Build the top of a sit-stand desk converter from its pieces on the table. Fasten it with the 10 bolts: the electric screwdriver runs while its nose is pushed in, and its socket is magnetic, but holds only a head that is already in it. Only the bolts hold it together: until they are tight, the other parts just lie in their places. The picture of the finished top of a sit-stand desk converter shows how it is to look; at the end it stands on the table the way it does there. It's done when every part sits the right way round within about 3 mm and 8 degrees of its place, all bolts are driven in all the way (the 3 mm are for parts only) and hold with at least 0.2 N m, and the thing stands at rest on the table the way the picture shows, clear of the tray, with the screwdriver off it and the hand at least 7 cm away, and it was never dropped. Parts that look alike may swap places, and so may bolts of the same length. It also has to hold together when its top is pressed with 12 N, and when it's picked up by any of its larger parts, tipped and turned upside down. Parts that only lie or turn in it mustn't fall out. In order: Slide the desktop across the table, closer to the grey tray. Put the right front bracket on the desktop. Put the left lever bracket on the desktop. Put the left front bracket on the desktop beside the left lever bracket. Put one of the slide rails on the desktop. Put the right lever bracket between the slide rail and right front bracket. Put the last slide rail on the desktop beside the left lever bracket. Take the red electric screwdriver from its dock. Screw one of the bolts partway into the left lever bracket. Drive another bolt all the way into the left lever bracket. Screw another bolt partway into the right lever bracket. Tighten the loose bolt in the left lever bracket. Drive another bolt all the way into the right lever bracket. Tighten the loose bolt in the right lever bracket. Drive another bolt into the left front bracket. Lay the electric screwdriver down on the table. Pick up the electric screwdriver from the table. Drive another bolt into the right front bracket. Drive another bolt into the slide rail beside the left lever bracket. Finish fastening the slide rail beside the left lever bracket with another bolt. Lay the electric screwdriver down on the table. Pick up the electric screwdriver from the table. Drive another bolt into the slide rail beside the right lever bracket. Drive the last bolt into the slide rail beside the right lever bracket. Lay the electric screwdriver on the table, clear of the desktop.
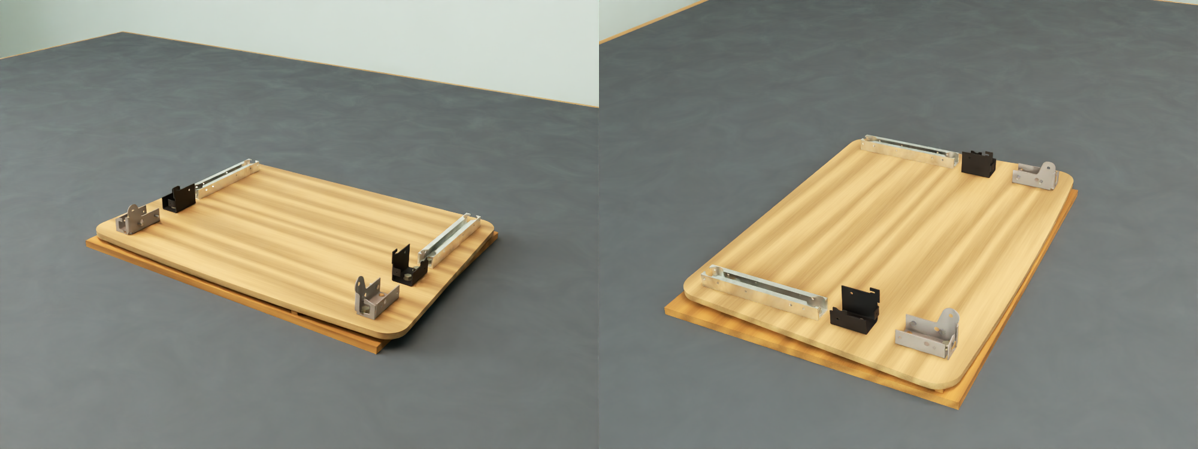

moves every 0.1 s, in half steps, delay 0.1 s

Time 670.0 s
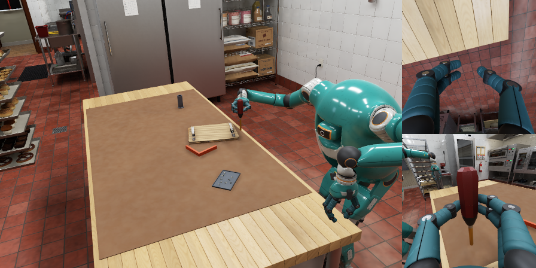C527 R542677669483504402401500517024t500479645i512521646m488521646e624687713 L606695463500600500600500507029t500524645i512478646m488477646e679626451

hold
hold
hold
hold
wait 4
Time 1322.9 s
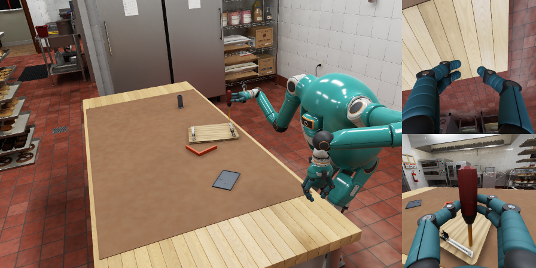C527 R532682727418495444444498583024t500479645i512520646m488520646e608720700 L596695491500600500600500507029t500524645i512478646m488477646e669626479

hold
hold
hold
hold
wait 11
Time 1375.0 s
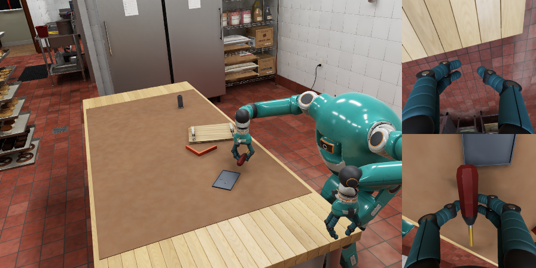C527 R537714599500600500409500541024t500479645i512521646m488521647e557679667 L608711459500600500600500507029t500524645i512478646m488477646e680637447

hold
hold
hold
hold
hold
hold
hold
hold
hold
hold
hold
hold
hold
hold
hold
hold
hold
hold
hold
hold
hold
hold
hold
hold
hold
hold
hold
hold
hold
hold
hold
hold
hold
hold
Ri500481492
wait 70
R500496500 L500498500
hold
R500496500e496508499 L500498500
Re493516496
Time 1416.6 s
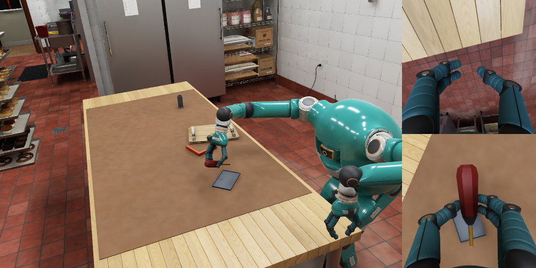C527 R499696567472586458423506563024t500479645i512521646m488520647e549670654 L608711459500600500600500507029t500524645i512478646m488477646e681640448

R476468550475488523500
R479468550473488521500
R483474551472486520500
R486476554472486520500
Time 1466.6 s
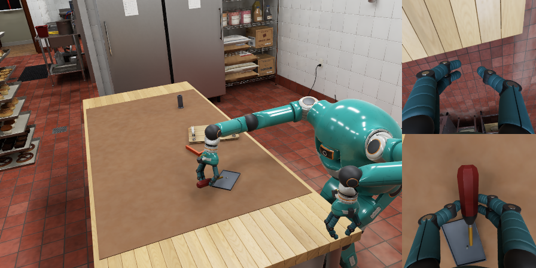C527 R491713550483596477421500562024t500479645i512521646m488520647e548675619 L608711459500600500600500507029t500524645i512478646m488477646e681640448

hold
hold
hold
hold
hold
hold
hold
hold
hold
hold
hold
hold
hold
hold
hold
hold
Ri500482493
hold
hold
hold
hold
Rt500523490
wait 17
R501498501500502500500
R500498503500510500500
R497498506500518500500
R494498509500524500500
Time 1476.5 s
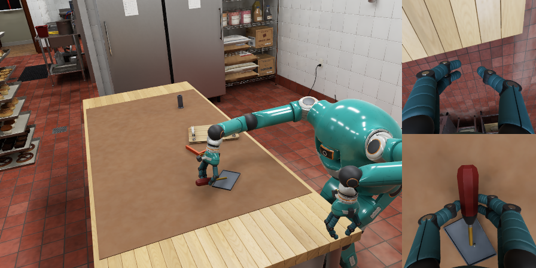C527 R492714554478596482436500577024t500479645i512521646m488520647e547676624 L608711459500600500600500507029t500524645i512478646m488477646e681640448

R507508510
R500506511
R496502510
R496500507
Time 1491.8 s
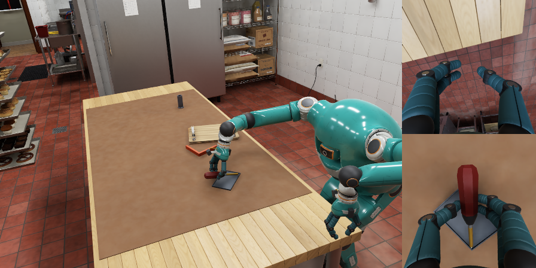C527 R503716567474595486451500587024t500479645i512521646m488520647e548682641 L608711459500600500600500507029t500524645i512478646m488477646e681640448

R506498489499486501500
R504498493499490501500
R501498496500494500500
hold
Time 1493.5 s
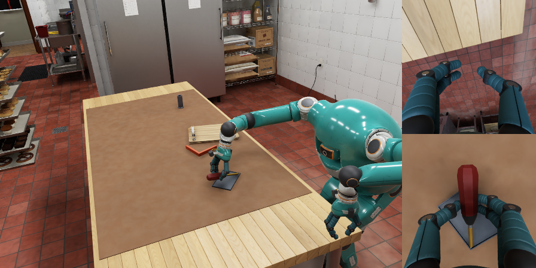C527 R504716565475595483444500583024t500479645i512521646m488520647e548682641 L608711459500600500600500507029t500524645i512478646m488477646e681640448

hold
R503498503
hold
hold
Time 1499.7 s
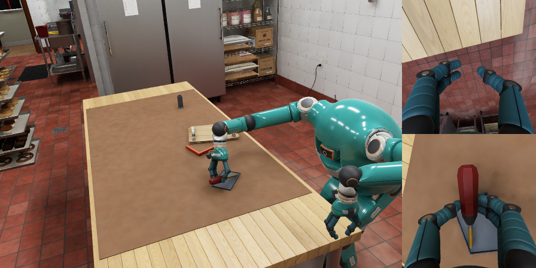C527 R506716559494593463427521565024t500479645i512521646m488520647e548685640 L608711459500600500600500507029t500524645i512478646m488477646e681640448

hold
hold
hold
hold
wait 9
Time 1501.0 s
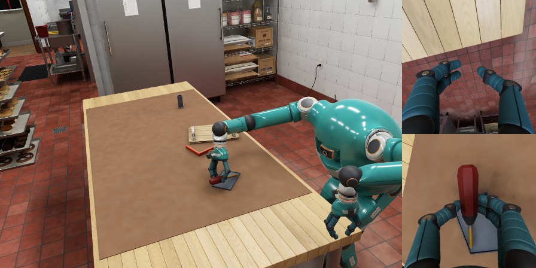C527 R506716559494593463427521565024t500479645i512521646m488520647e548685640 L608711459500600500600500507029t500524645i512478646m488477646e681640448

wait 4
R500486500
R500464500
R496440510499500501500
R489424526497502506500
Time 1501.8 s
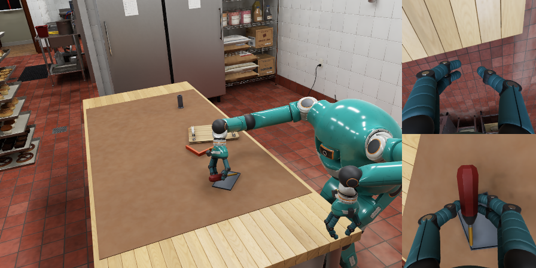C527 R505709559494592463427521565024t500479645i512521646m488520647e548682639 L608711459500600500600500507029t500524645i512478646m488477646e681640448

R482432550492506511500
R471450575486510517500e510490583
R464468591485514521500
R464470594485514521500
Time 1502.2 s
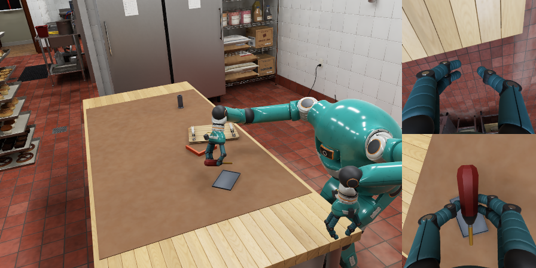C527 R499698574479587456429518568024t500479645i512521646m488520647e550679655 L608711459500600500600500507029t500524645i512478646m488477646e681640449

R466472593485512521500
R466476593486512523500
R466478593487512521500
R466478593487512521500e547492580
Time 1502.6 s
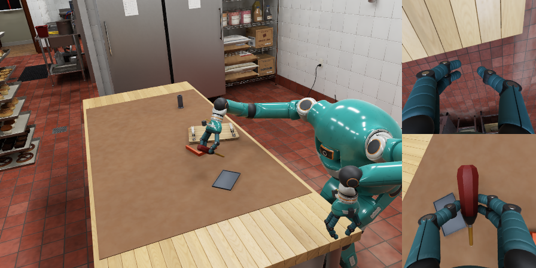C527 R491692594461577450433514573024t500479645i512521646m488520647e558680674 L608711459500600500600500507029t500524645i512478646m488477646e681640449

R468480595489512520500
R471482598490514521500i500482493
R472484596490514521500
R472484596490512521500
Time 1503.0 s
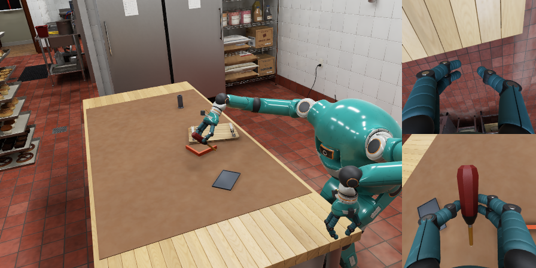C527 R484688615445565448439510578024t500479645i512521646m488520647e569678690 L608711459500600500600500507029t500524645i512478646m488477646e681640448

R474486598492512520500
R475486599492512520500
R475488599492512520500
R476490601492514520500
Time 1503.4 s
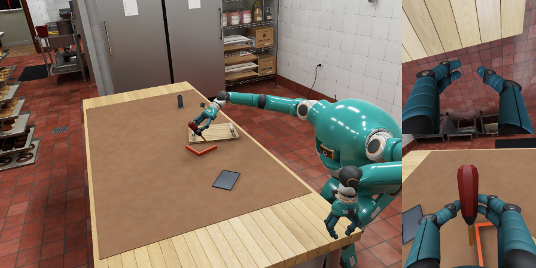C527 R478685637431552450444506583024t500479645i512521646m488520647e580679700 L608711459500600500600500507029t500524645i512478646m488477646e681640448

R481490599492514520500
R482490600494512520500
R482490600494512520500
R482490600493512518500
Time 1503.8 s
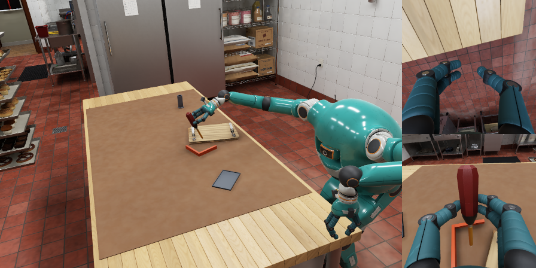C527 R473682659420538454451503587024t500479645i512521646m488520647e588686704 L608711459500600500600500507029t500524645i512478646m488477646e681640448

R485492600493512518500
R489494599494514520500
R492496599494514520500
R491496600494512520500
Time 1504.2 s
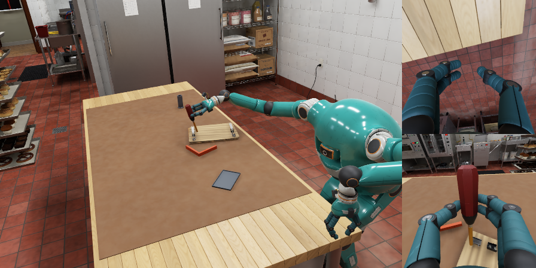C527 R471681682411524461460501592024t500479645i512521646m488520647e592695704 L608711459500600500600500507029t500524645i512478646m488477646e681640448

R491496600494512520500
R495498602496512518500
R499498600496512518500
R500498596496512518500
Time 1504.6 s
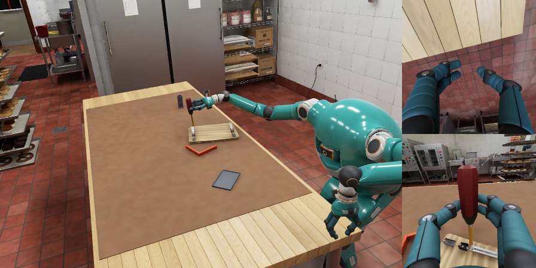C527 R469680704406509468468499595024t500479645i512521646m488520647e591700701 L608711459500600500600500507029t500524645i512478646m488477646e681640448

R500500585496512516500
R499504569497510511500
R499508547500506508500
R500514523
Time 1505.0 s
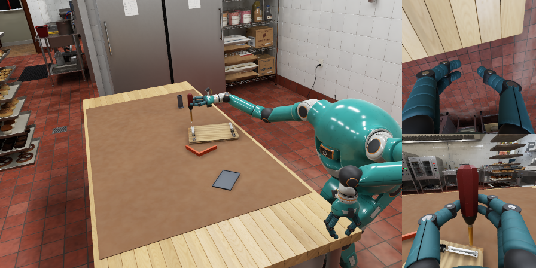C527 R469681720403500474474498597024t500479645i512521646m488520647e587701698 L608711459500600500600500507029t500524645i512478646m488477646e681640448

R500512506499502501500
R500504500
R500500500
hold
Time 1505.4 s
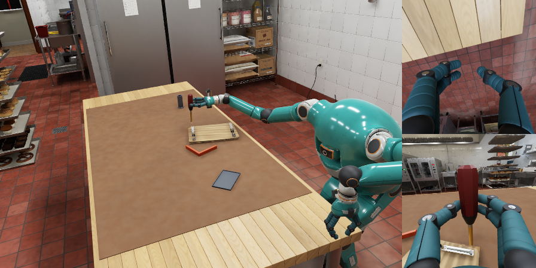C527 R469683721403499475475499597024t500479645i512521646m488520647e587702697 L608711459500600500600500507029t500524645i512478646m488477646e681640448

hold
hold
hold
hold
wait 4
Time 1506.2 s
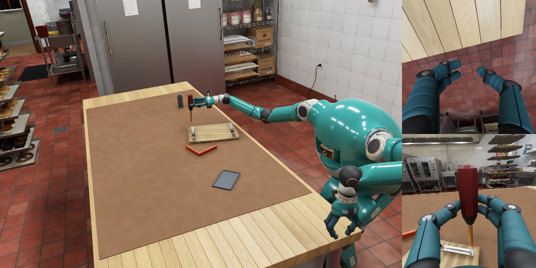C527 R469683721403499475475499597024t500479645i512521646m488520647e587702697 L608711459500600500600500507029t500524645i512478646m488477646e681640448

hold
hold
hold
hold
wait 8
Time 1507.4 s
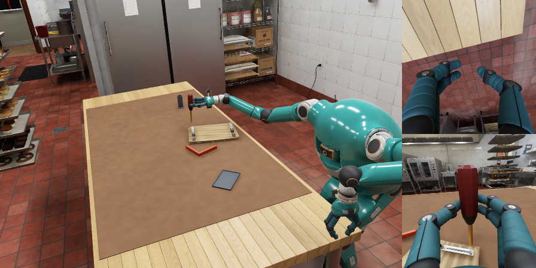C527 R469683721403499475475499597024t500479645i512521646m488520647e587702697 L608711459500600500600500507029t500524645i512478646m488477646e681640448

hold
hold
hold
hold
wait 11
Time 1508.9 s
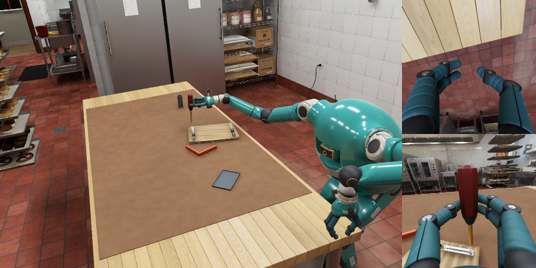C527 R469683721403499475475499597024t500479645i512521646m488520647e587702697 L608711459500600500600500507029t500524645i512478646m488477646e681640448

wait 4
R500500500
R503508500501500499500
R503518500501500496500
R501524499
R500524497
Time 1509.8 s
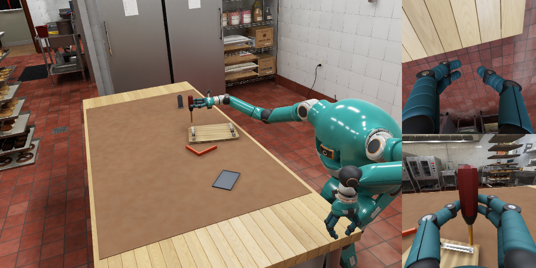C527 R469685721403501475475499597024t500479645i512521646m488520647e588703697 L608711459500600500600500507029t500524645i512478646m488477646e681640448

R500520500
R500512500
hold
hold
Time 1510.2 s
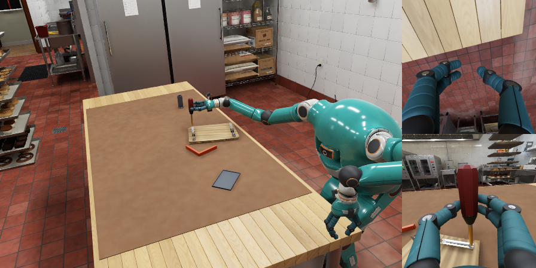C527 R469690721403501475475499597024t500479645i512521646m488520647e588705696 L608711459500600500600500507029t500524645i512478646m488477646e681640448

hold
hold
hold
hold
hold
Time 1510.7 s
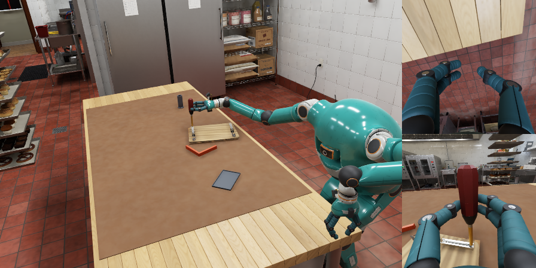C527 R469690721403501475475499597024t500479645i512521646m488520647e588705696 L608711459500600500600500507029t500524645i512478646m488477646e681640448

hold
hold
hold
hold
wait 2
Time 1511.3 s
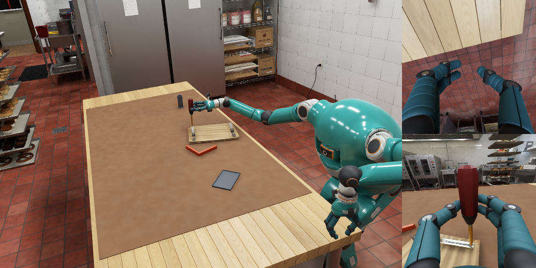C527 R469690721403501475475499597024t500479645i512521646m488520647e588705696 L608711459500600500600500507029t500524645i512478646m488477646e681640448

hold
hold
hold
hold
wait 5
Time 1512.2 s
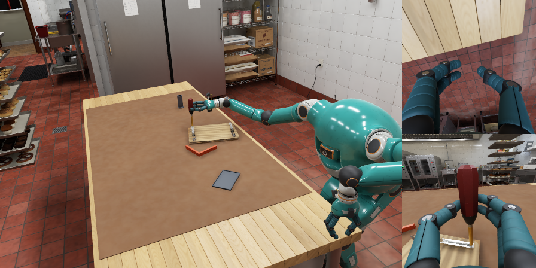C527 R469690721403501475475499597024t500479645i512521646m488520647e588705696 L608711459500600500600500507029t500524645i512478646m488477646e681640448

hold
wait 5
Ri500482494
hold
hold
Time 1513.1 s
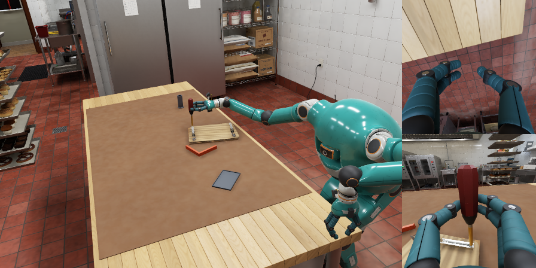C527 R469690721403501475475499597024t500479645i512521646m488520647e588705696 L608711459500600500600500507029t500524645i512478646m488477646e681640448

hold
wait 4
R503500500
hold
R503500500
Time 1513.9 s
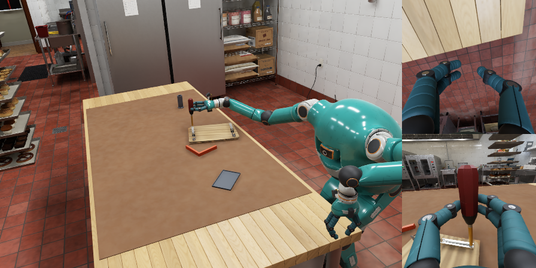C527 R470690721403501475475499597024t500479645i512521646m488520647e588705696 L608711459500600500600500507029t500524645i512478646m488477646e681640448

R501500499
hold
R500500500
R500502500
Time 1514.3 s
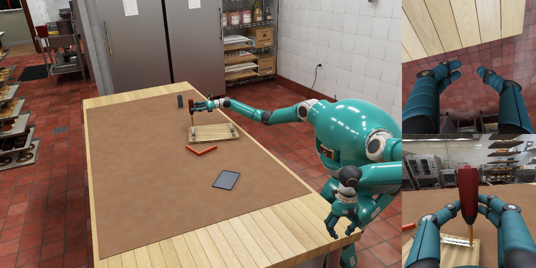C527 R470690721403501475475499597024t500479645i512521646m488520647e588705696 L608711459500600500600500507029t500524645i512478646m488477646e681640448

R500502500i500482493
R500502500
R500502500
hold
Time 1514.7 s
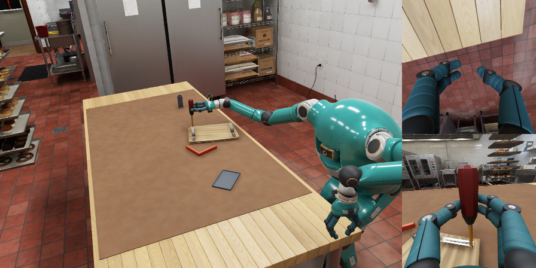C527 R470691721403501475475499597024t500479645i512521646m488520647e588705696 L608711459500600500600500507029t500524645i512478646m488477646e681640448

R501504499
hold
R500498500
hold
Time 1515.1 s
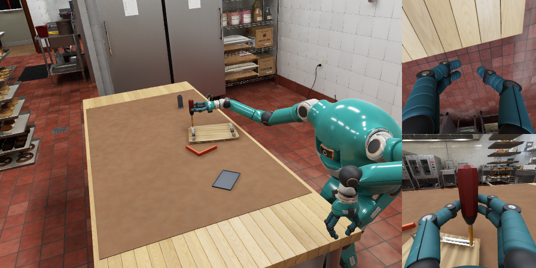C527 R470691721403501475475499597024t500479645i512521646m488520647e588706696 L608711459500600500600500507029t500524645i512478646m488477646e681640448

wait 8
R500496500
R500494500
hold
hold
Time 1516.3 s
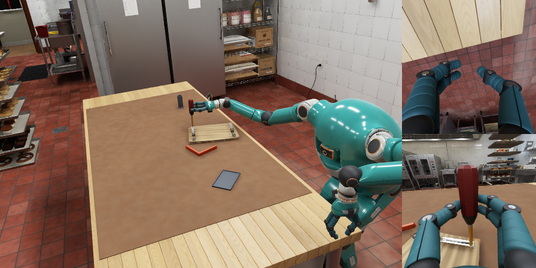C527 R470690721403501475475499597024t500479645i512521646m488520647e588705696 L608711459500600500600500507029t500524645i512478646m488477646e681640448

hold
R500500500
R500502500
hold
R500502500
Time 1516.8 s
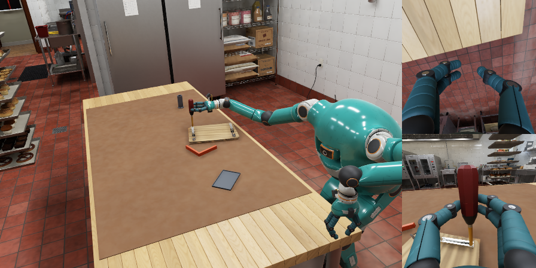C527 R470691721403501475475499597024t500479645i512521646m488520647e588705696 L608711459500600500600500507029t500524645i512478646m488477646e681640448

R500502500
R501502499
R501504499
R500498500
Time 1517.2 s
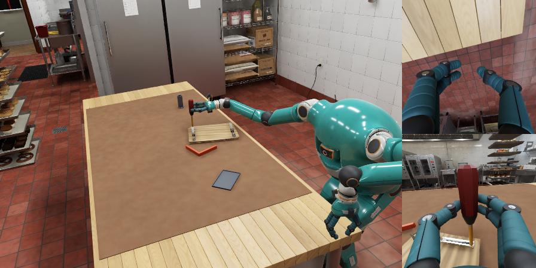C527 R470691721403501475475499597024t500479645i512521646m488520647e588706696 L608711459500600500600500507029t500524645i512478646m488477646e681640448

hold
hold
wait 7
R500496500
R500492500
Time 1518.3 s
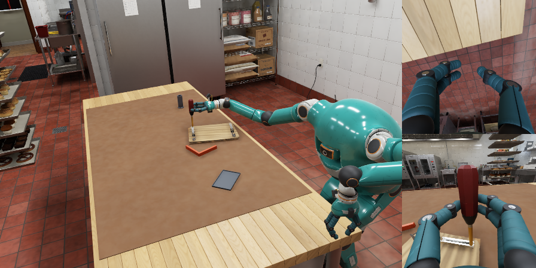C527 R470691721403501475475499597024t500479645i512521646m488520647e588705696 L608711459500600500600500507029t500524645i512478646m488477646e681640448

hold
hold
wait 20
R499498499
R497498497
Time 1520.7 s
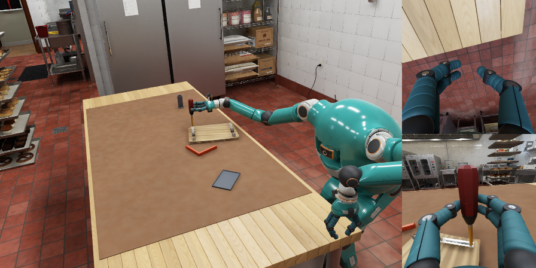C527 R470690721403501475475499597024t500479645i512521646m488520647e588705696 L608711459500600500600500507029t500524645i512478646m488477646e681640448

hold
R500500500
R500502500
R500502500
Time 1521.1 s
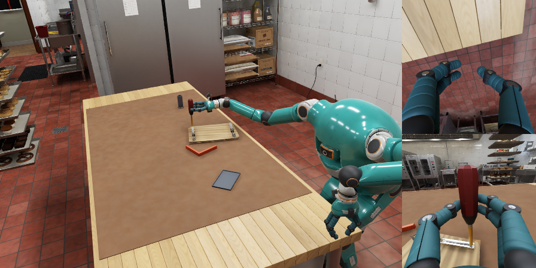C527 R469690720403501475475499597024t500479645i512521646m488520647e588705696 L608711459500600500600500507029t500524645i512478646m488477646e681640448

R500502500
R501502501
R501502501
R500504500
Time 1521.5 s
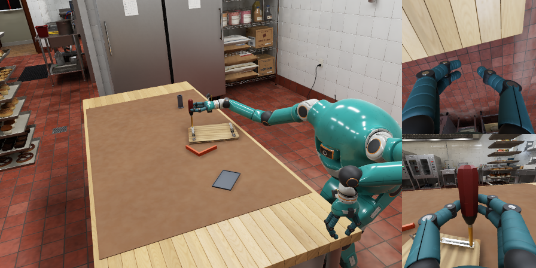C527 R469691721403501475475499597024t500479645i512521646m488520647e587705696 L608711459500600500600500507029t500524645i512478646m488477646e681640448

hold
R500498500
hold
hold
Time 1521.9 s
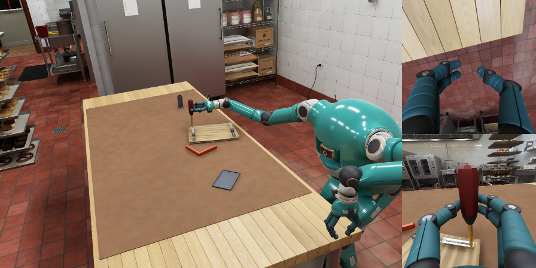C527 R469691720403501475475499597024t500479645i512521646m488520647e587705696 L608711459500600500600500507029t500524645i512478646m488477646e681640448

hold
hold
hold
Ri500482494
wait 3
R501496501
R503494500
hold
hold
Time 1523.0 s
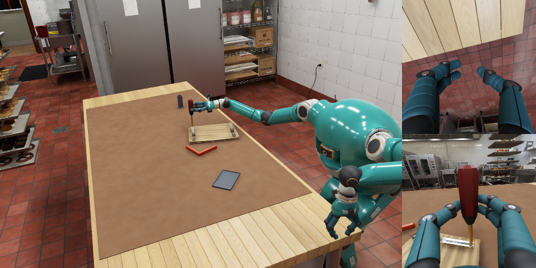C527 R469690721403501475475499597024t500479645i512521646m488520647e588705696 L608711459500600500600500507029t500524645i512478646m488477646e681640448

R500500500
hold
R500502500
R500502500
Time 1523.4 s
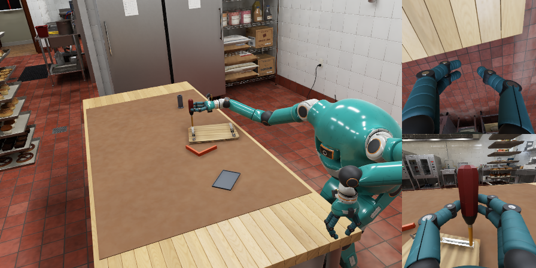C527 R469691721403501475475499597024t500479645i512521646m488520647e588705696 L608711459500600500600500507029t500524645i512478646m488477646e681640448

R501502499
R501502499
R500502500
R500502500
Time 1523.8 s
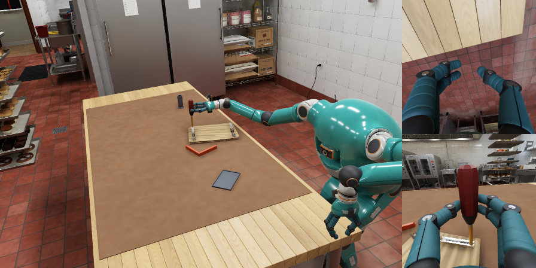C527 R469692721403501475475499597024t500479645i512521646m488520647e588706696 L608711459500600500600500507029t500524645i512478646m488477646e681640448

R500502500
R500502500
R500502500
R500502500
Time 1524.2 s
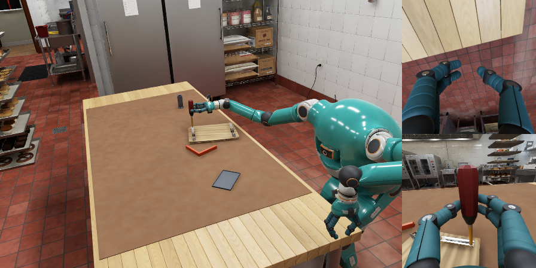C527 R469692721403501475475499597024t500479645i512521646m488520647e588706695 L608711459500600500600500507029t500524645i512478646m488477646e681640448

R500502500
R500504500
R500500500
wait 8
Rt500524490i500481493m500480492
Rt500528487i500478491m500476490
R500502500
R500504500
R500506500
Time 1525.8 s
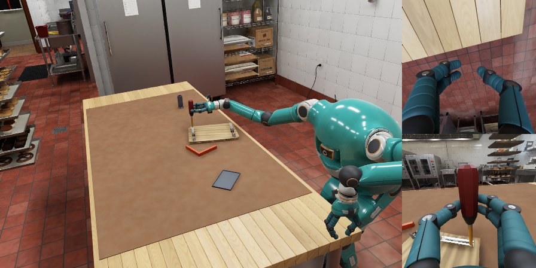C527 R469692721403501475475499597024t500479645i512521646m488520646e587706695 L608711459500600500600500507029t500524645i512478646m488477646e681640448

R500508500
hold
hold
R500508500
